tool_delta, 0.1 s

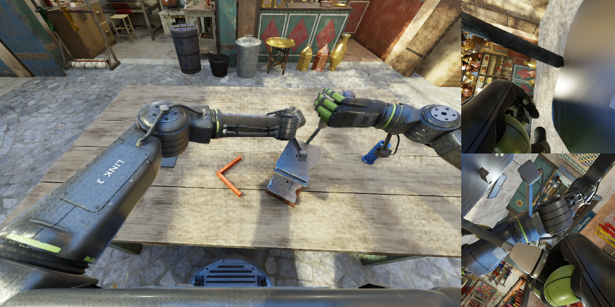R 249 265 406, -39 9 92, -92 5 -39, 0, tips 15 42 123, 21 49 125, 4 45 122, -12 47 122, -28 49 109. L 213 429 491, -14 79 60, -86 21 -47, 5, tips 18 -33 107, 18 -61 108, 7 -44 74, -10 -40 66, -21 -39 59. Base. Head 0 50. Camera 573, 0 77 64, 100 0 0

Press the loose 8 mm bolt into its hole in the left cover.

R501500500500500500500t509524489i497473484m500498499l500500500 L500500500500500500499t500499500i500500500m500500500r500500499l500500500 B500500500
